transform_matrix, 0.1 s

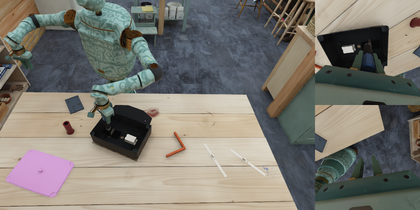R 417 -400 204, 0 0 -100, 34 -94 0, 24. L 505 331 207, 1 0 -100, -25 -97 0, 27. Base. Camera 946 849 1083, -59 -28 -76, -48 88 4
right matrix: 0.939 0.343 0.002 0.417 0.343 -0.939 -0.001 -0.400 0.002 0.002 -1.000 0.204; gripper: 0.024
left matrix: 0.967 -0.254 0.011 0.505 -0.254 -0.967 -0.004 0.331 0.011 0.001 -1.000 0.207; gripper: 0.027
base: 0.000 0.000 0.000

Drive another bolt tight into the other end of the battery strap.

left matrix: 0.967 -0.255 0.010 0.505 -0.255 -0.967 -0.004 0.331 0.010 0.001 -1.000 0.199; gripper: 0.000
